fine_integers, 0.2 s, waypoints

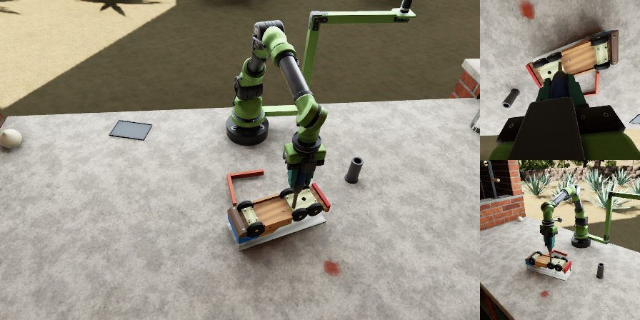R 459 95 979, 1 0 -100, 12 -99 0, 32. Camera 1060 -115 1685, -70 6 -71, 7 100 1
45927,9521,97941,31344,1873,137,3239

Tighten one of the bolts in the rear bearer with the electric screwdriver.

45923,9520,97282,31363,1882,171,2250
